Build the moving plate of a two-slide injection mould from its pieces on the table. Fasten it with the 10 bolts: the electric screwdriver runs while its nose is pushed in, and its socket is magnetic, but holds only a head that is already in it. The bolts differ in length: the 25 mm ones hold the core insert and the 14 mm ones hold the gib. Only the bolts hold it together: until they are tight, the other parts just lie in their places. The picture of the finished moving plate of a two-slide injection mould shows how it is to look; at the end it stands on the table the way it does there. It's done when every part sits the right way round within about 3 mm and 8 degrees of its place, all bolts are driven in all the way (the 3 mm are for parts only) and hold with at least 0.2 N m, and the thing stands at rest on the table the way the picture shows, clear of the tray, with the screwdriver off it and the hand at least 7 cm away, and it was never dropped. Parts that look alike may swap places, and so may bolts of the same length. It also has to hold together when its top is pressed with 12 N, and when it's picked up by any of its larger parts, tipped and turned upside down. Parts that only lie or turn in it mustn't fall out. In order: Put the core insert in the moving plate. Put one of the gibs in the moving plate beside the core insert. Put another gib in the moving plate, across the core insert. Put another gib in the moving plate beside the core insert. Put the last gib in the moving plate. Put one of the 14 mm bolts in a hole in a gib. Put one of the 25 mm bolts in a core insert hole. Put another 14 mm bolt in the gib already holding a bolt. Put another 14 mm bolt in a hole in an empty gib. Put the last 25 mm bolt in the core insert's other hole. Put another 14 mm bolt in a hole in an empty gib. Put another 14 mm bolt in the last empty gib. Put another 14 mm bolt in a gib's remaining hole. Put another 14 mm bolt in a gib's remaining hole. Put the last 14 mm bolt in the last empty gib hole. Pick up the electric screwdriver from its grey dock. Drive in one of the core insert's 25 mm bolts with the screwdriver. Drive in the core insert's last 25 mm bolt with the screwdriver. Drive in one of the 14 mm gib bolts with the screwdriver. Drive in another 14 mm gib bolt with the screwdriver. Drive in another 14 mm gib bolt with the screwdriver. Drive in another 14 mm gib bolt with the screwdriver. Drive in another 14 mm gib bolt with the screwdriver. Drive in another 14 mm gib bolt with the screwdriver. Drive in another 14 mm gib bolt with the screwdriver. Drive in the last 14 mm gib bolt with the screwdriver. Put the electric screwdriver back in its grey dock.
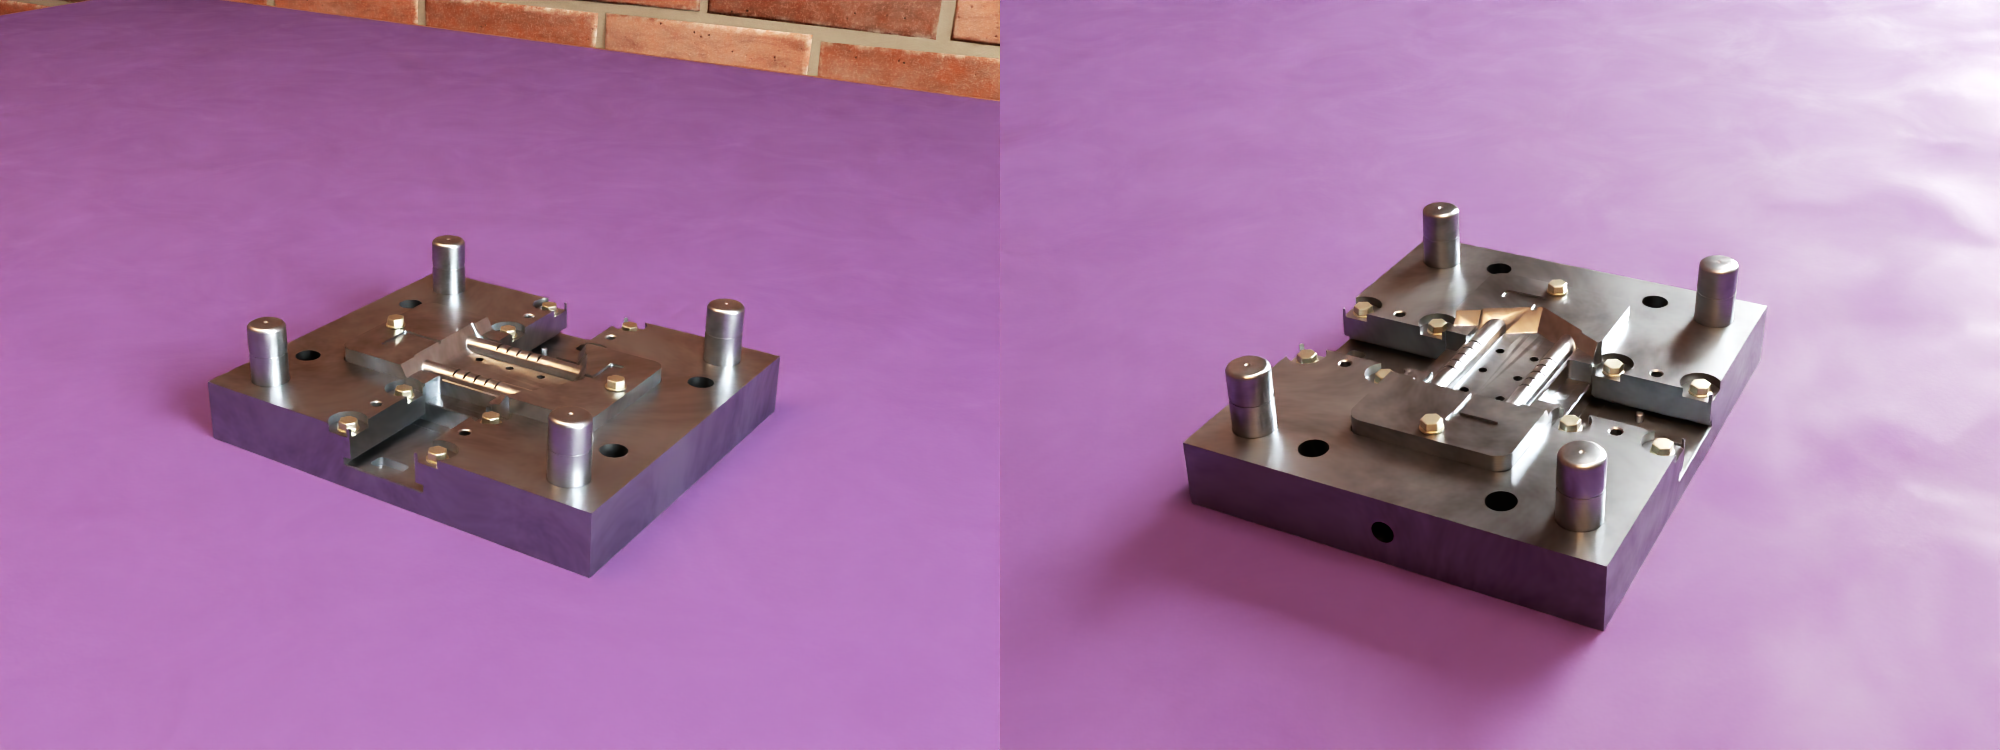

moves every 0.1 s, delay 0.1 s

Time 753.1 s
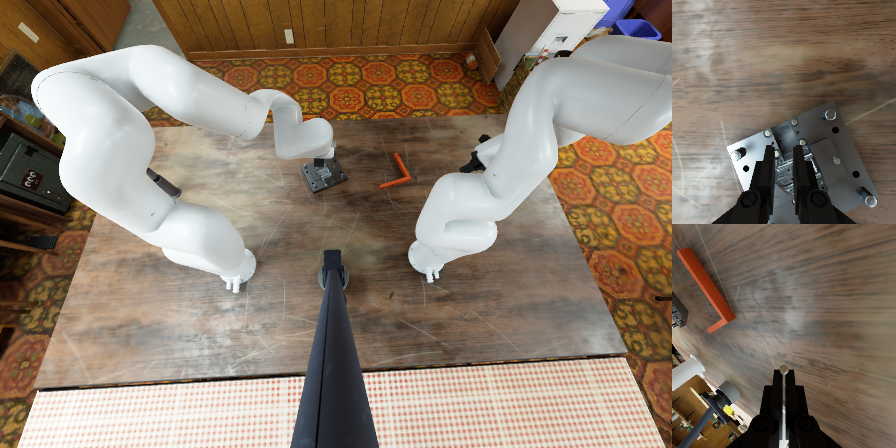C569 R618676367437577488578562488002e594562318 L490673381494590544599509495015e429559299

R450494510521479507500 L518470501496528506500
R450494511522479507500 L518470500496529506500
R449494511522479506500 L519469500498529506500
R450492510522480506500 L520470499498529506500
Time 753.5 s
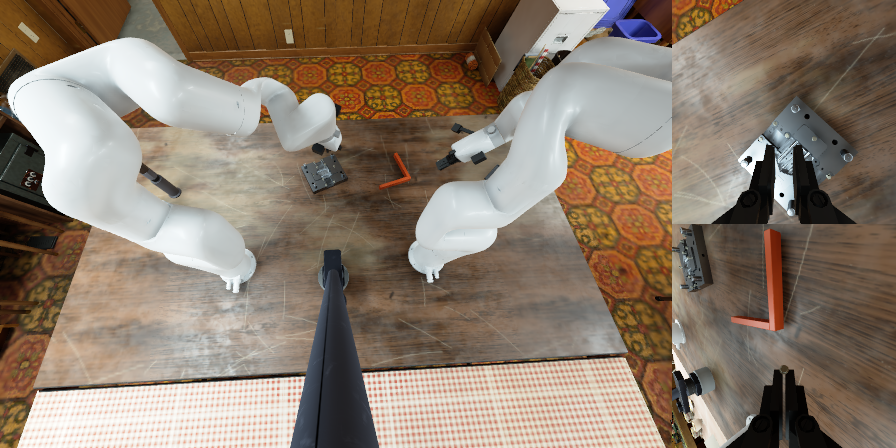C569 R596673372433574490567566533002e591559310 L498659381503592540587517454015e429558293

R449493509522480506500 L520475500498528503500
R448494509523479506500 L522478501498528500500
R451495508523480506500 L522487501497527497500
R450496509524480506500 L524494502497526493500
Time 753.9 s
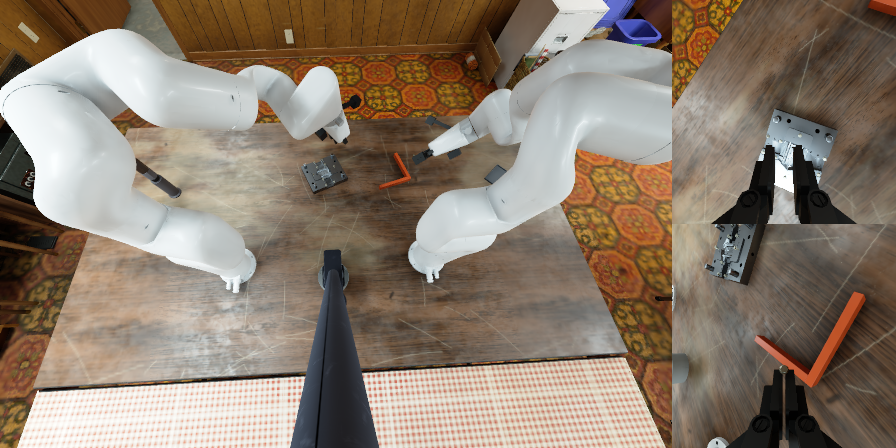C569 R574671376429570492545553571002e588558305 L507649381516593533561518422015e429558292

R452496509523481505500 L524503502496524489500
R450496508523481505500 L526507501496523485500
R451496509523482505500 L526511501497521484500
R453498509521484504500 L526512501499519483500
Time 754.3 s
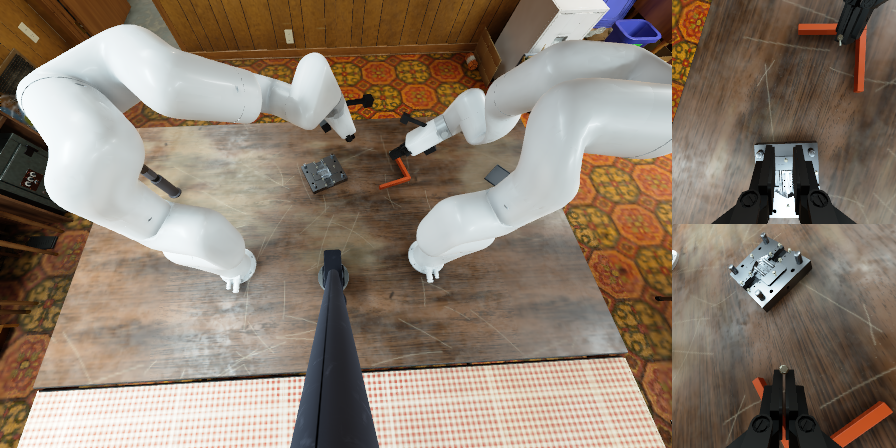C569 R553669379426567494517527595002e585558304 L518650382541589518531505405015e430559300

R460500508518487503500 L522512501500516485500
R466502506514490503500 L518513501500513487500
R475504504509493502500 L513512501500509491500
R483505502505497501500 L507511499500505494500
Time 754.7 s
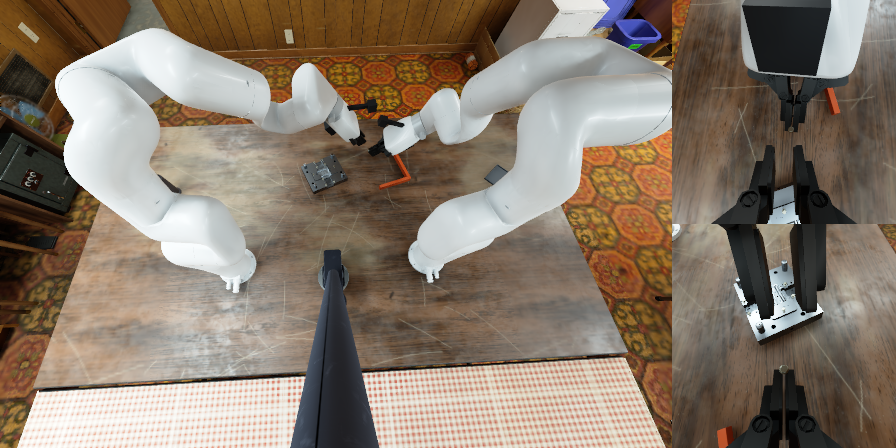C569 R536669382424564496497503600002e582558307 L527656383561579506510500401015e429563311

R489505501503499501500 L504508499501503496500
R494505500 L500509499
R497502501 L499506500500500500500
hold
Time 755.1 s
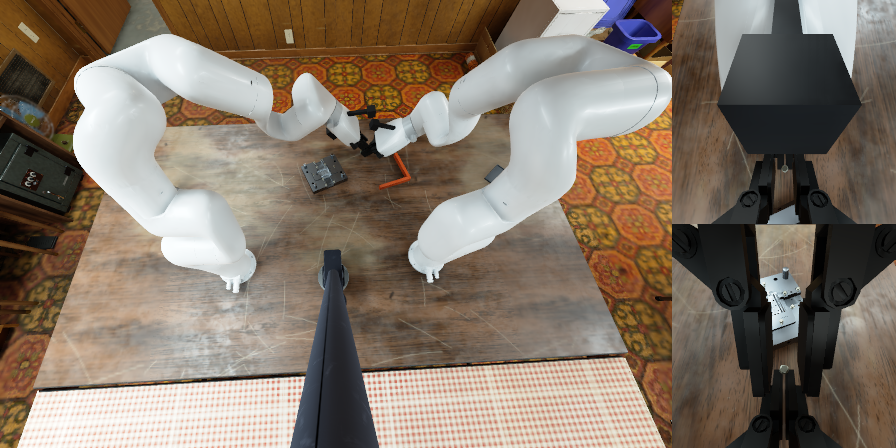C569 R532671382423564497496500600002e581559308 L528659382565576504507500400015e428564314

L500502499
hold
hold
L500500500
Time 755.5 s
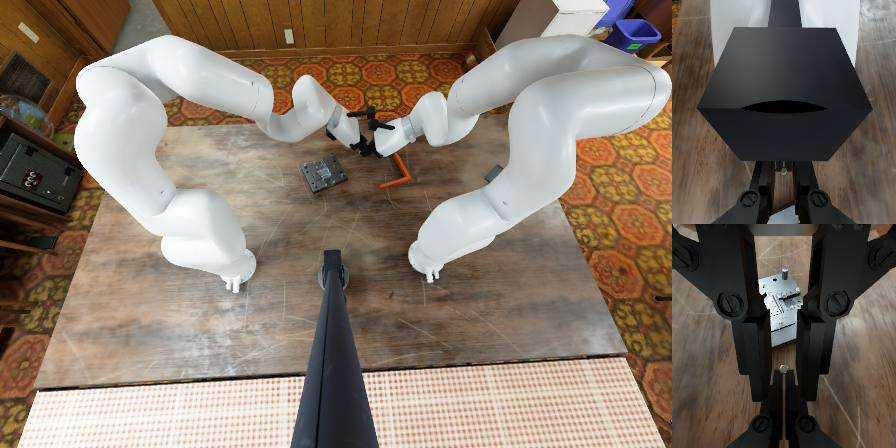C569 R532671383423564497496500600002e581559309 L528660382564576504507500400015e428564314

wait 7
L500501500500500500496
L500504500
L500507500
L499508500
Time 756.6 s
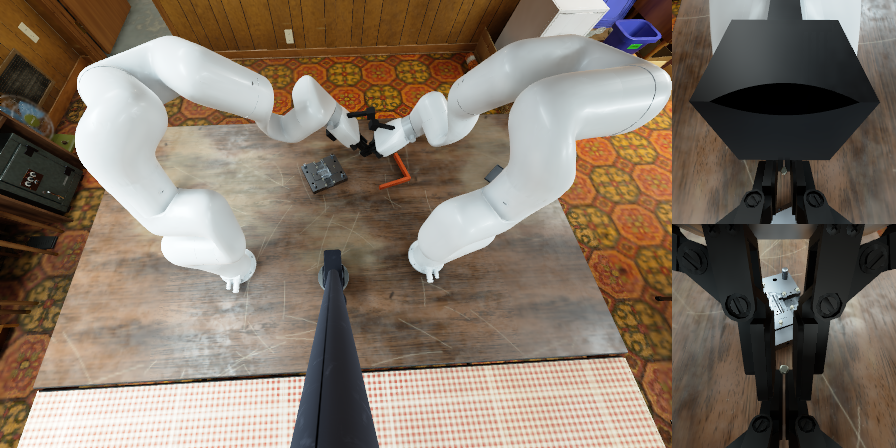C569 R532671383423564497496500600002e581559309 L528661382564576504507500400011e428565316

L499508500
L499507500
L500506499
L500503500
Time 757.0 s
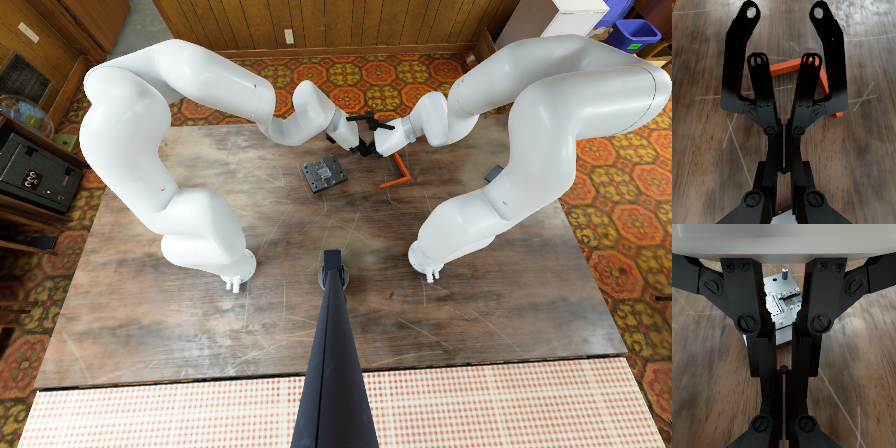C569 R532671383423564497496500600002e581559309 L527664382564576504507500400011e428566317

L500502500
hold
L500502500
hold
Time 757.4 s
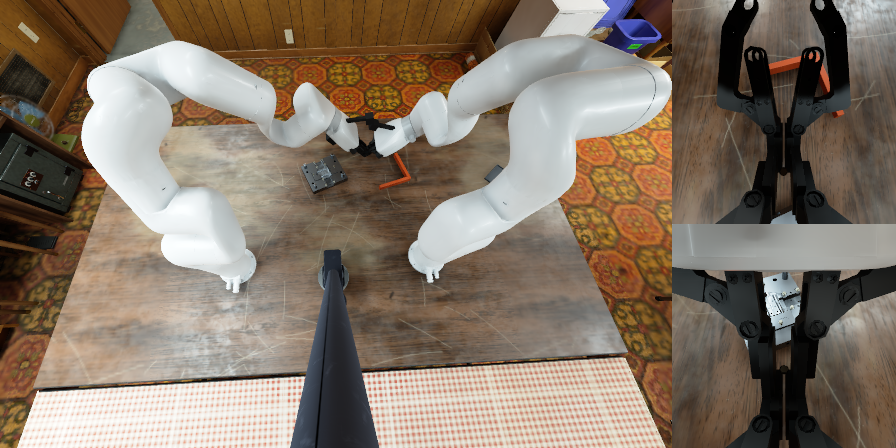C569 R532671383423564497496500600002e581559309 L527665382564576504507500400011e428566318

L499502500
hold
hold
hold
